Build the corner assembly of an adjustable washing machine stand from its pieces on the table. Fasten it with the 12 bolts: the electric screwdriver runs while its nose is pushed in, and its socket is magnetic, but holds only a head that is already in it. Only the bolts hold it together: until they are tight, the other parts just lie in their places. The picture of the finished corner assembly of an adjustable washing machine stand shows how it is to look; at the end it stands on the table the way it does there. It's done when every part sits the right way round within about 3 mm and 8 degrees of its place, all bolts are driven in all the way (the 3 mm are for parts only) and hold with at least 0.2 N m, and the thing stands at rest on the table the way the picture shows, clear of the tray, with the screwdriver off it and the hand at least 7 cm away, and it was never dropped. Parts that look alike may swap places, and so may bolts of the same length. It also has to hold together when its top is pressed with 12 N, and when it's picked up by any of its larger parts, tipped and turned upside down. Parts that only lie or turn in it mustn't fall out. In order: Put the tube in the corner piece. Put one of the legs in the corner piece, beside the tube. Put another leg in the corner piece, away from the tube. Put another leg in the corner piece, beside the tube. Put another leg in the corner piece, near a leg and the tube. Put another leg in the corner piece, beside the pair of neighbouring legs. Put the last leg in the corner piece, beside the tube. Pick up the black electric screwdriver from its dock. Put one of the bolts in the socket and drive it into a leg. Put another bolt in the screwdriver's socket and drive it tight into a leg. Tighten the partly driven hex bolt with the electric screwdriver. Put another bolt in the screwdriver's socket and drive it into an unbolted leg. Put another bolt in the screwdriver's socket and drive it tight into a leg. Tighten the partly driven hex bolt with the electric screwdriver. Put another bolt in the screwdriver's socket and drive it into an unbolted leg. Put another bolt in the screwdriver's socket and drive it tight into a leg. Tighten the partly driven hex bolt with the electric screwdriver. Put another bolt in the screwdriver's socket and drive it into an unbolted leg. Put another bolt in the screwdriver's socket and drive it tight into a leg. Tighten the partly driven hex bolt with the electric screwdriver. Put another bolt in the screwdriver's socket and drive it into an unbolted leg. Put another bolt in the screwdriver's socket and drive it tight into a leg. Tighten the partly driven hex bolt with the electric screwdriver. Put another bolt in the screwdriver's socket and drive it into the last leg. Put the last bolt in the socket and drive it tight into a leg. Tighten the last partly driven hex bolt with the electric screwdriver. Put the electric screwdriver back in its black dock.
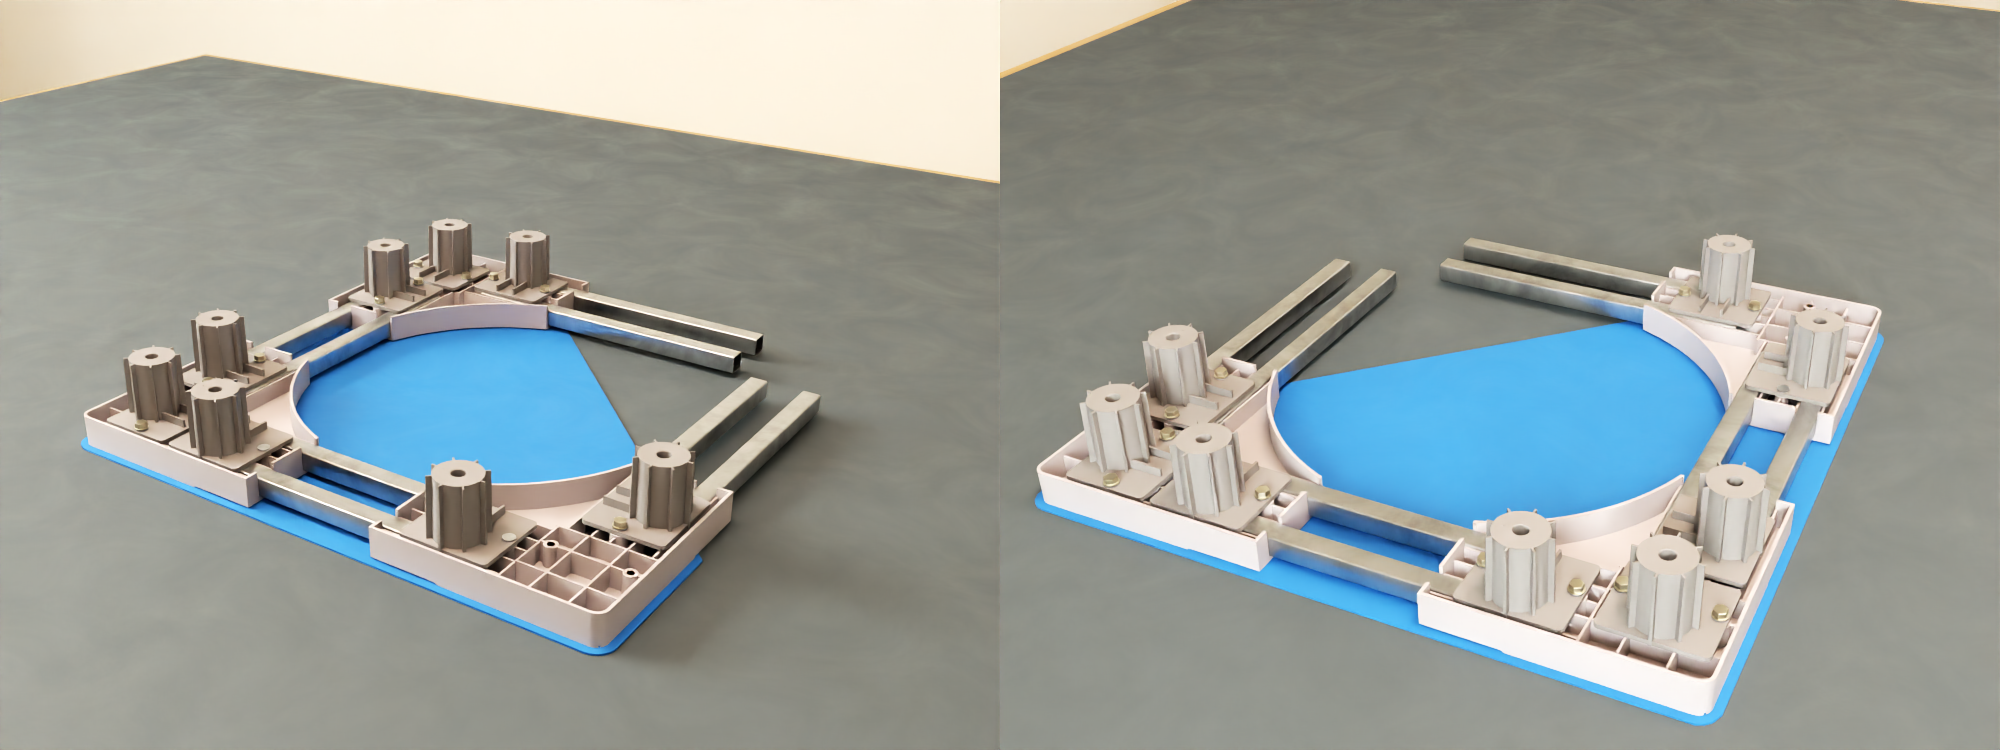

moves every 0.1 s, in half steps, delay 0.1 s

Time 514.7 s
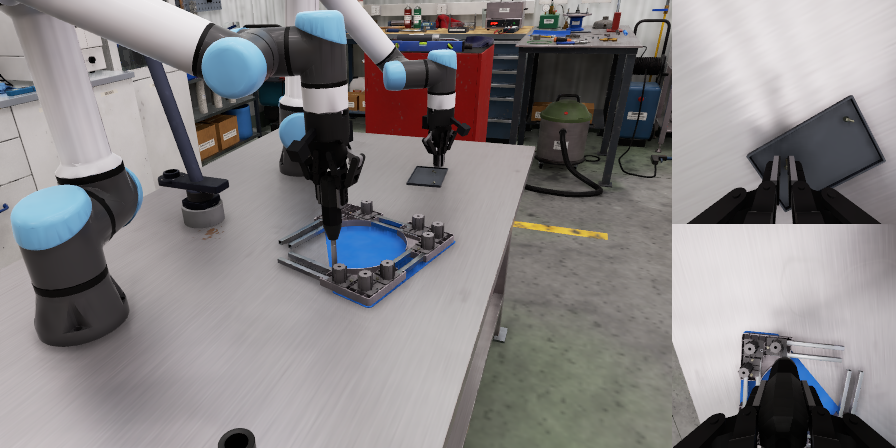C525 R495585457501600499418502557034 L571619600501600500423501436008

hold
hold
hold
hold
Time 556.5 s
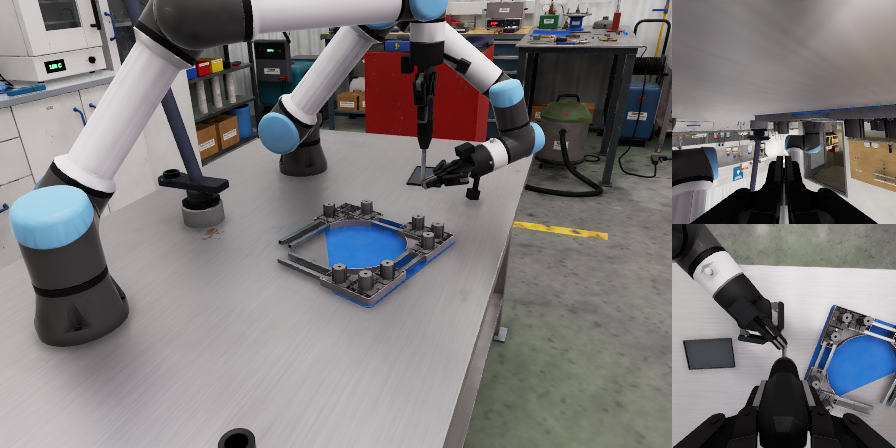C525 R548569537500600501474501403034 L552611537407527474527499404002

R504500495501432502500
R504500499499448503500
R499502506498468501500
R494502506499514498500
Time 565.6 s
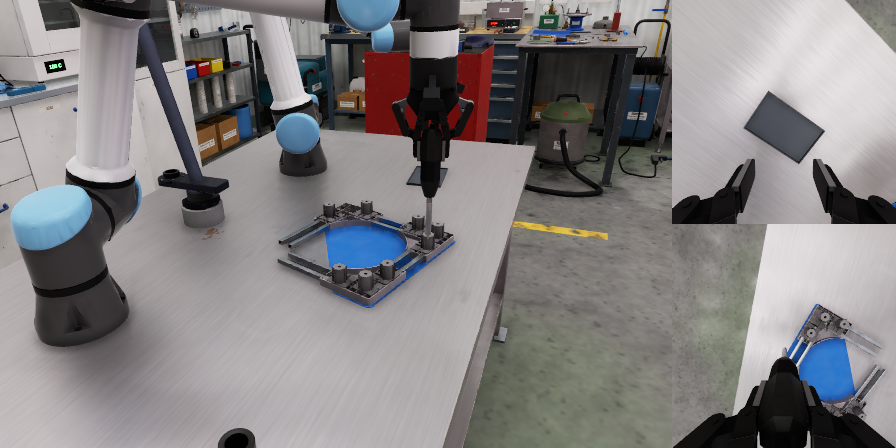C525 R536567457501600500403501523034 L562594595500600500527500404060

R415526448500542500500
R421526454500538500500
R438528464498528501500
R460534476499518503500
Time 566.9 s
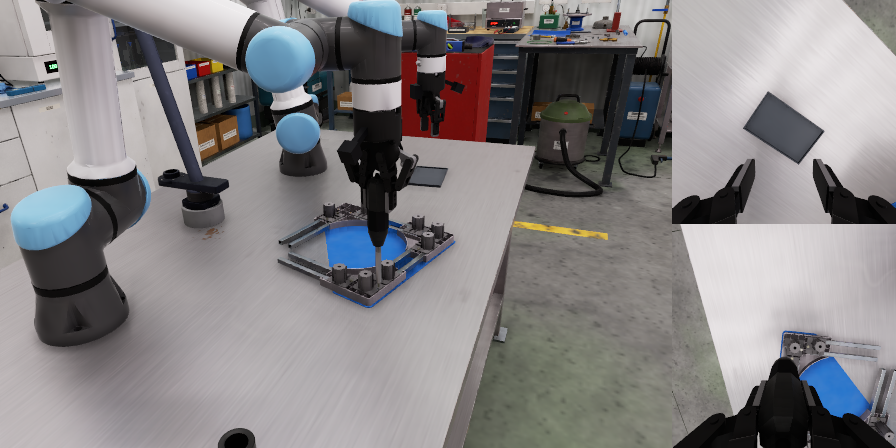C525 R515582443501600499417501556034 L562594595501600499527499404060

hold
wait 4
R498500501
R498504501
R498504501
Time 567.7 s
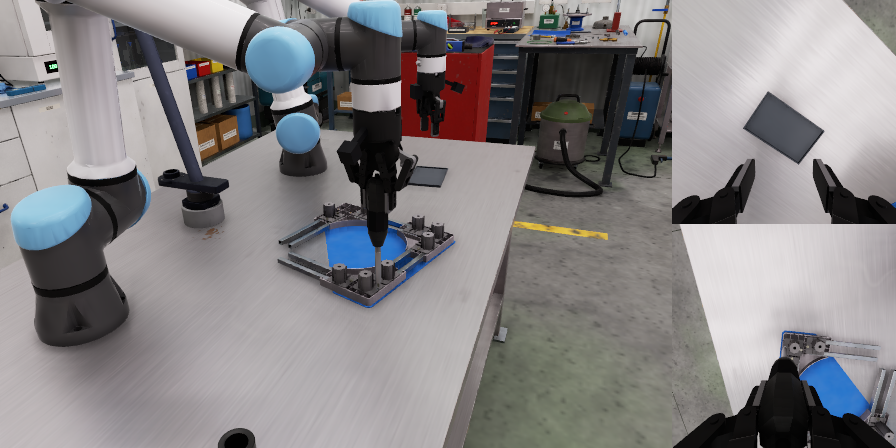C525 R514582444501600499417501556034 L562594595501600499527499404060

R498504501
R498502501
hold
R500500500
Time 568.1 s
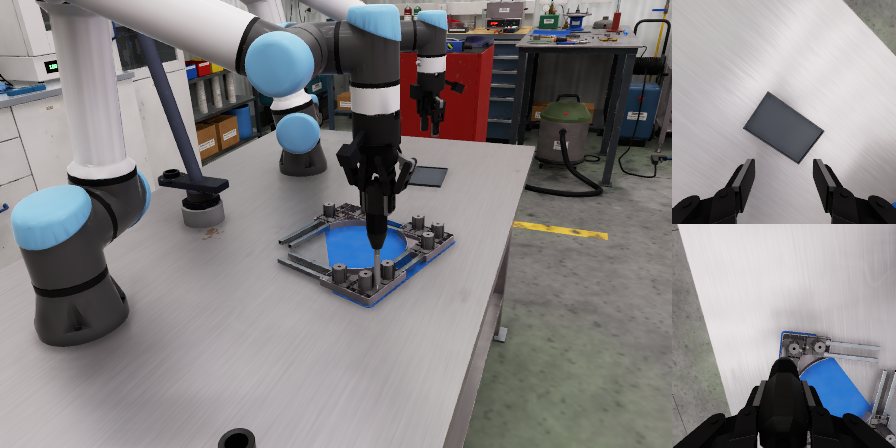C525 R514583444501600499417501556034 L562594595501600499527499404060

hold
R500500500
hold
R503500501
R503502501
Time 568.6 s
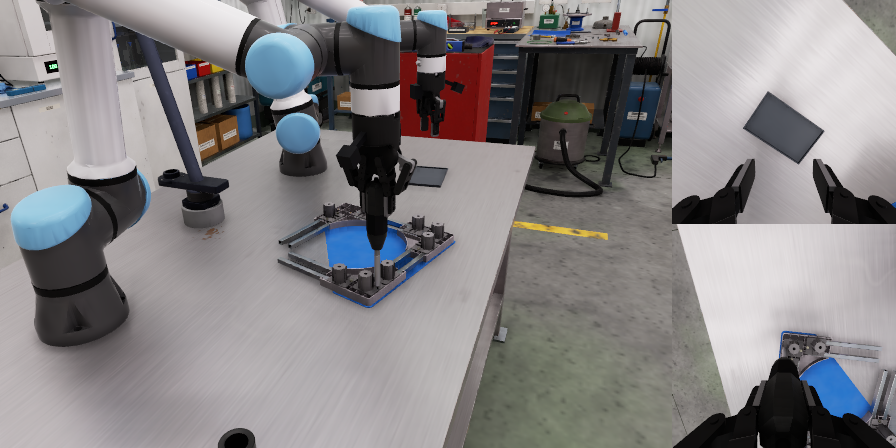C525 R514584444501600499417501556034 L562594595501600499527499404060

R500502500
R498502501
R500502500
R500502500
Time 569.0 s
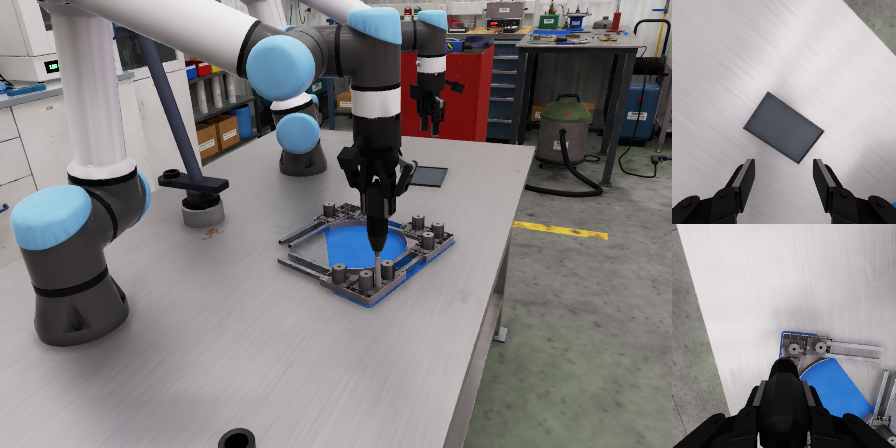C525 R514584444501600499417501556034 L562594595501600499527499404060

R500498500
hold
hold
hold
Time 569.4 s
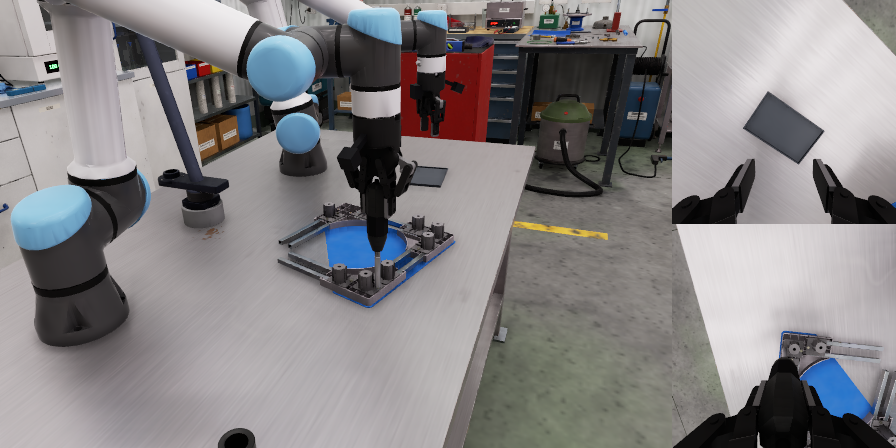C525 R514584444501600499417501556034 L562594595501600499527499404060

hold
hold
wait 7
R500502500
R502506499
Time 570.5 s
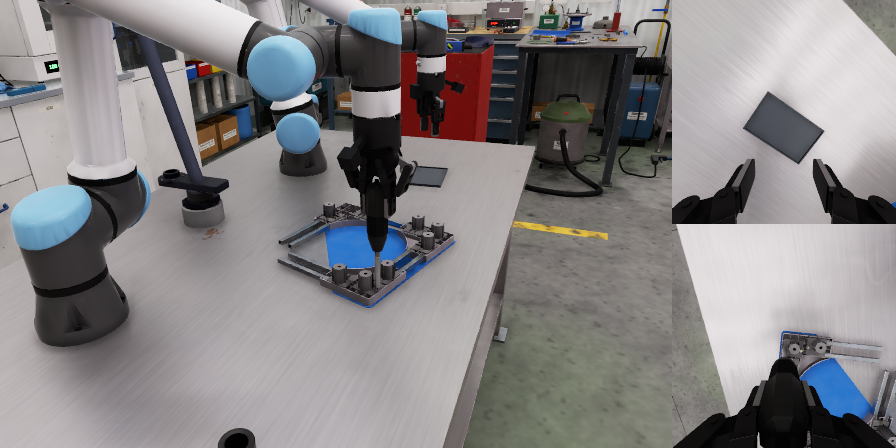C525 R514584444501600499417501556034 L562594595501600499527499404060

R501508502
R501508502
R500508500501500497500
hold
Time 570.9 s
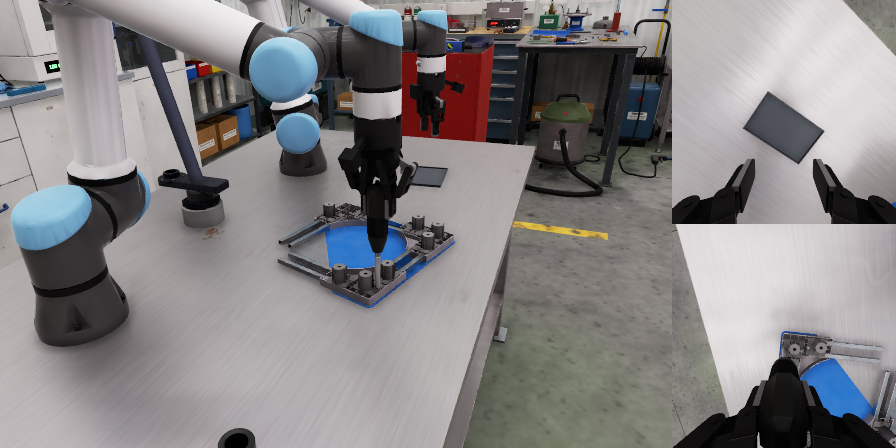C525 R515585444500600499417501556034 L562594595501600499527499404060

hold
hold
hold
hold
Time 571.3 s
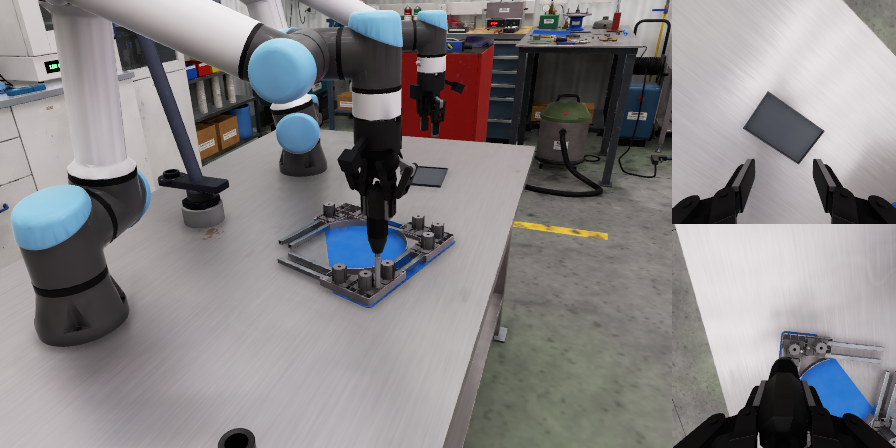C525 R515585444501600499417501556034 L562594595501600499527499404060

hold
hold
R500506500
hold
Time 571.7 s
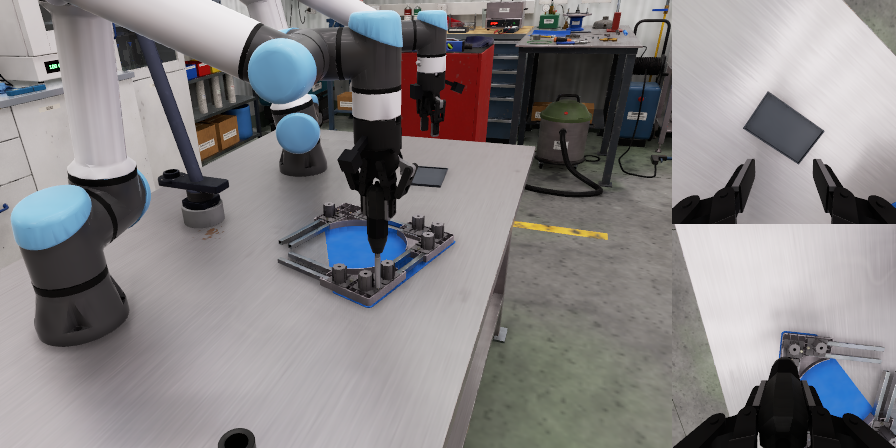C525 R515585444501600499417501556034 L562594595501600499527499404060

hold
hold
R500506500
hold
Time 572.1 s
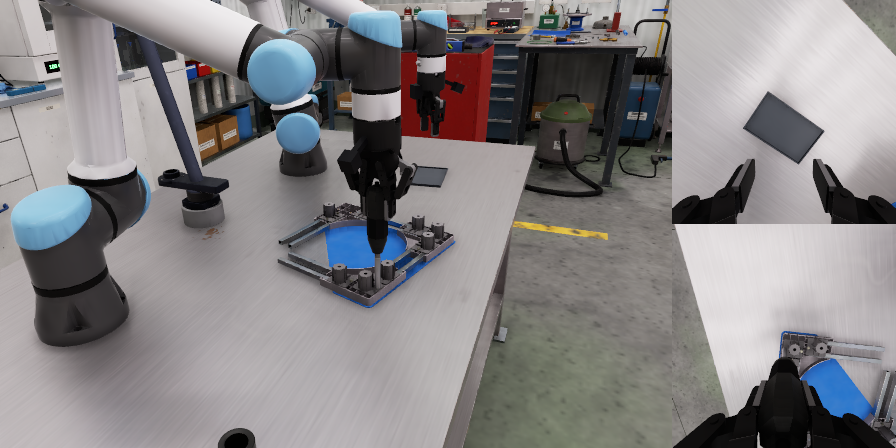C525 R514586444501600499417501556034 L562594595501600499527499404060

R502506499
hold
hold
hold
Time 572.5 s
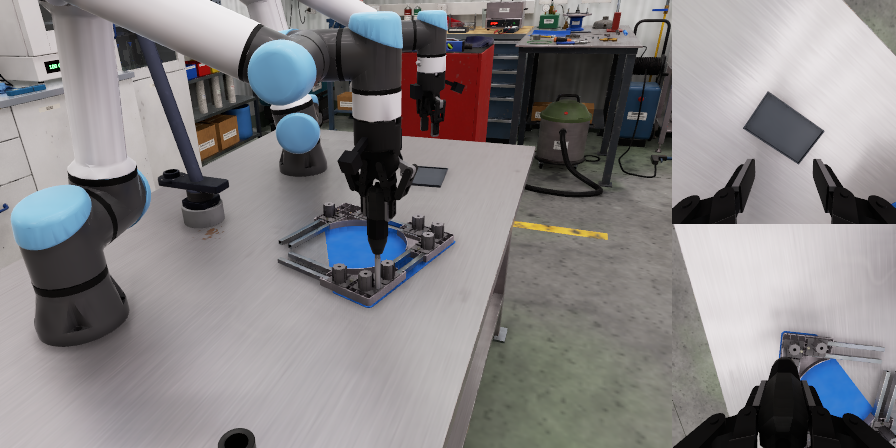C525 R515586444501600500417501556034 L562594595501600499527499404060

hold
R500506500
hold
hold
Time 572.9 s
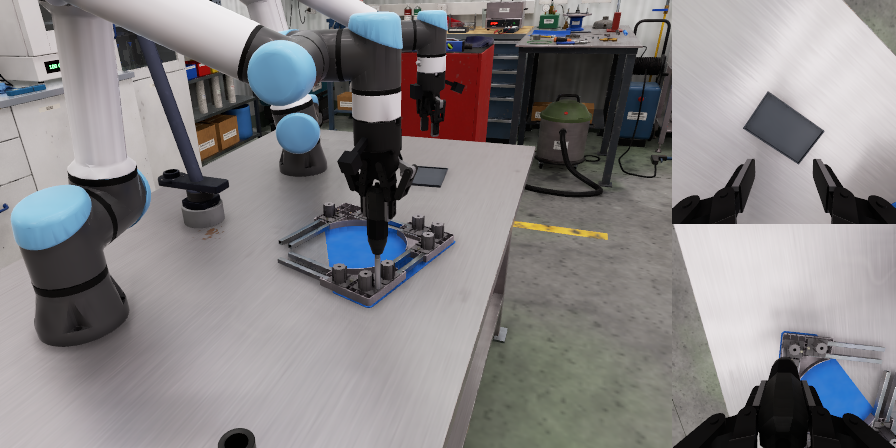C525 R514586444501600500417501556034 L562594595501600499527499404060

hold
hold
hold
hold
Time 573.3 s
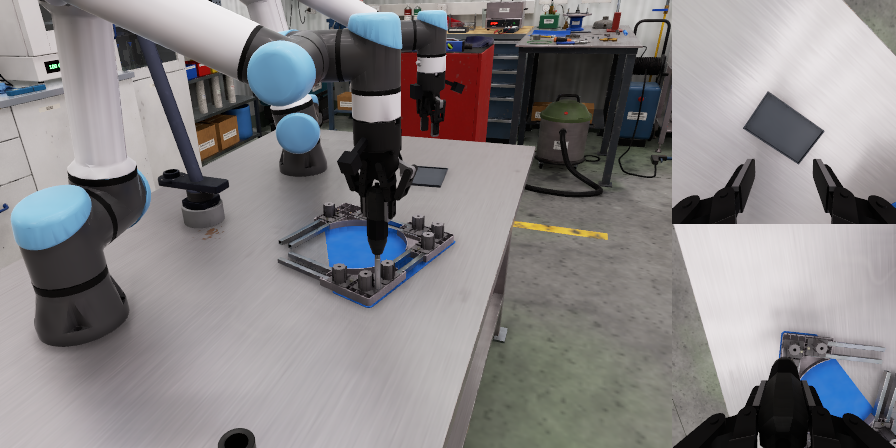C525 R514586444501600500417501556034 L562594595501600499527499404060

R500506500
hold
hold
hold
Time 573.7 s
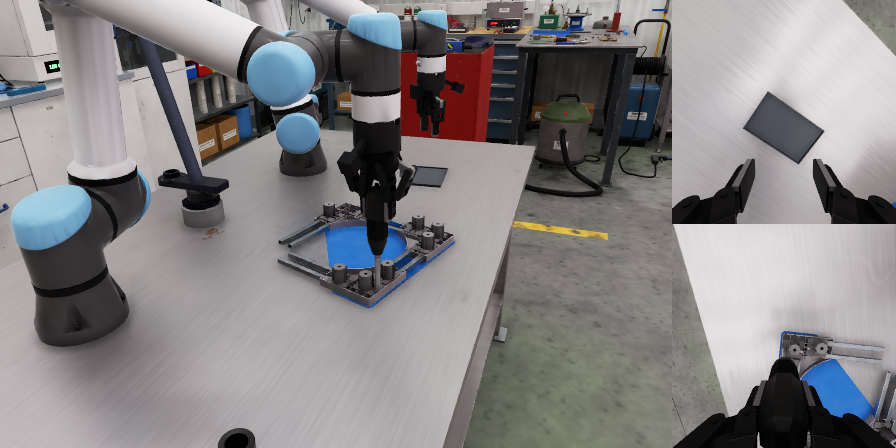C525 R514586444501600500417501556034 L562594595501600499527499404060

hold
hold
hold
R502506499
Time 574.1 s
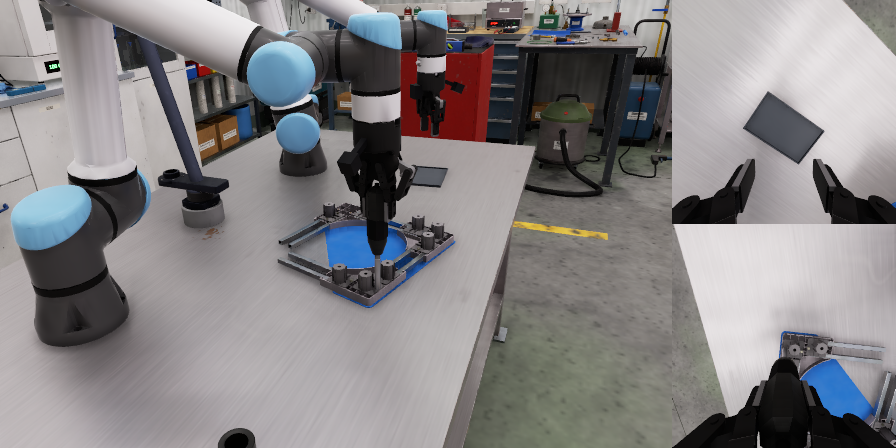C525 R514586444501600500417501556034 L562594595501600499527499404060

hold
R500506500
R500506500
hold
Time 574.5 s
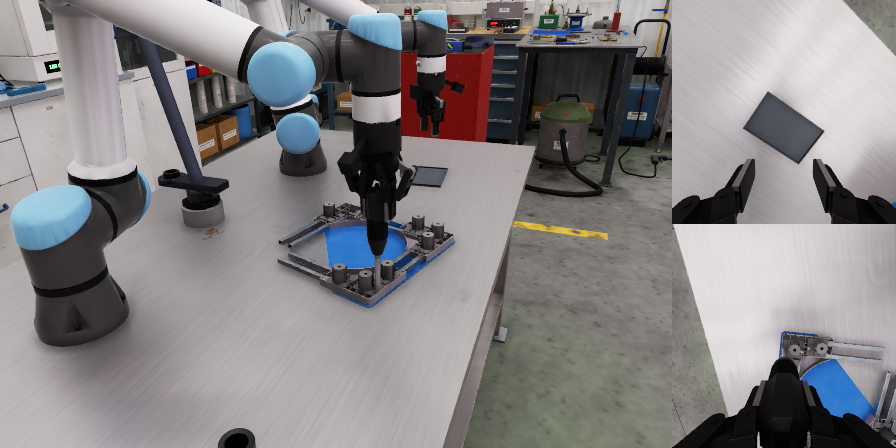C525 R514586444501600500417501556034 L562594595501600499527499404060

hold
hold
hold
R500504500
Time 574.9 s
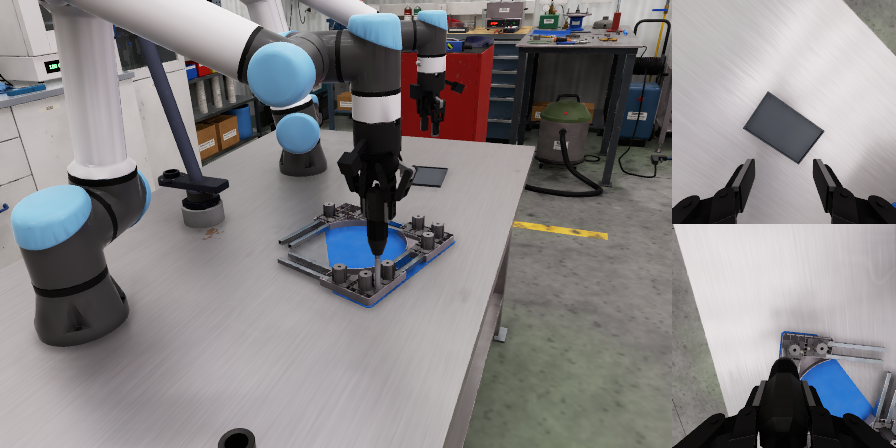C525 R514586444501600500417501556034 L562594595501600499527499404060

R500498500
R500496500
hold
hold
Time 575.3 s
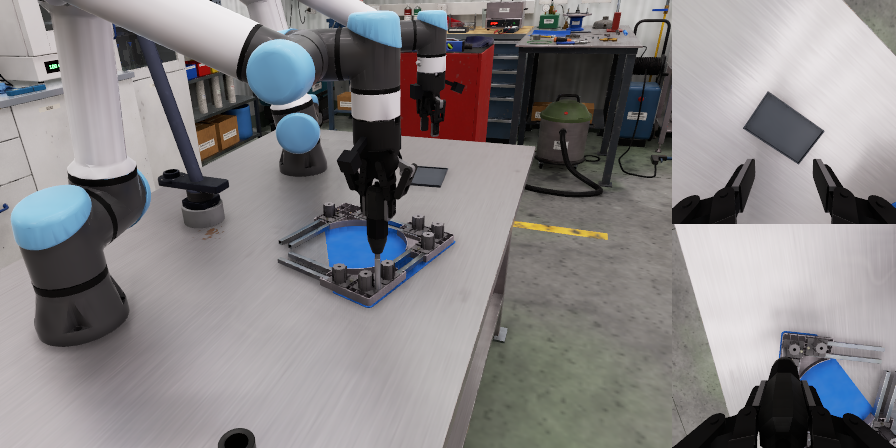C525 R514585444501600500417501556034 L562594595501600499527499404060

hold
hold
hold
hold
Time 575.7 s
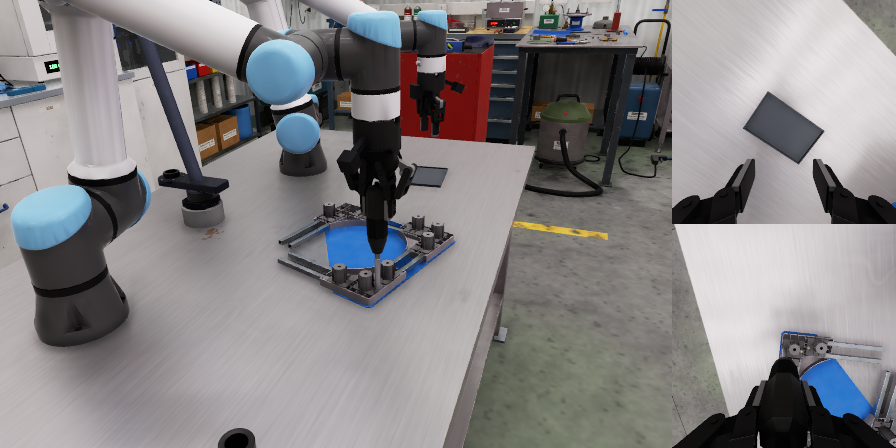C525 R514585444501600500417501556034 L562594595501600499527499404060

hold
hold
hold
hold
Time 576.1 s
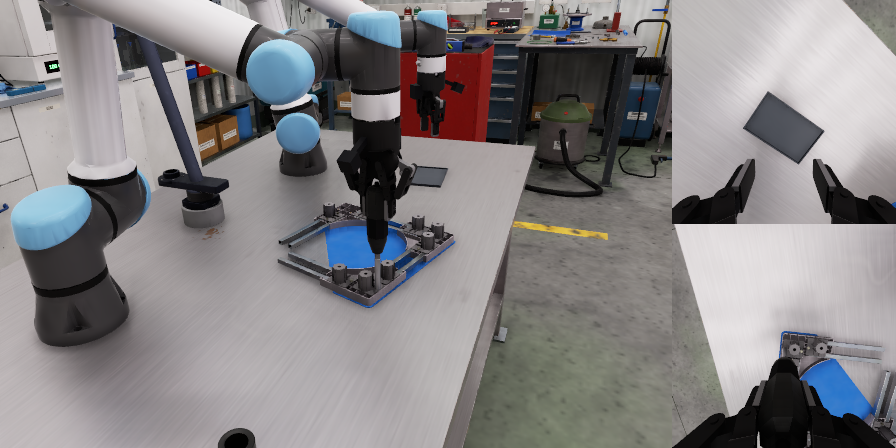C525 R514585444501600500417501556034 L562594595501600499527499404060

hold
hold
R502500499
R501492502
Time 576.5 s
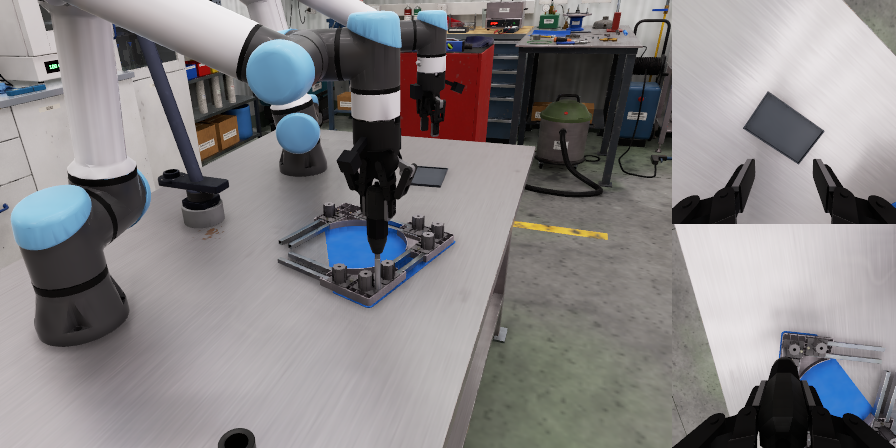C525 R514585444501600500417501556034 L562594595501600499527499404060

R501482504
R502478521
R500484536
R487494535
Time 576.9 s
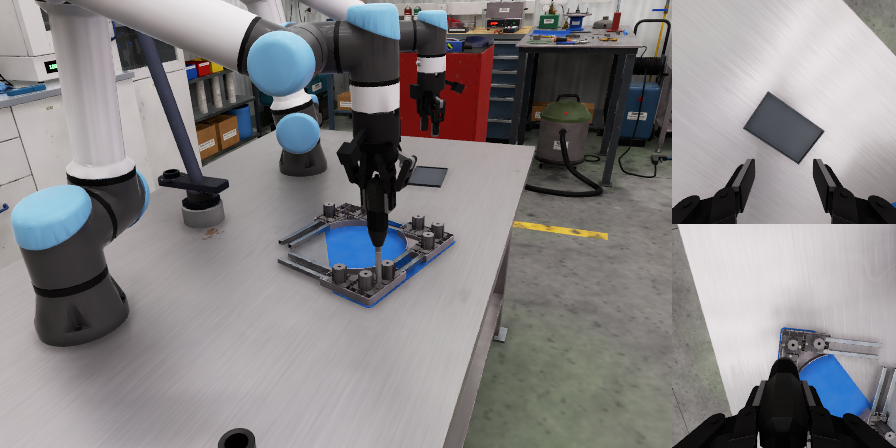C525 R515583447502600500417502556034 L562594595501600499527499404060

R472498526
R465500509
R466500496
R478500493
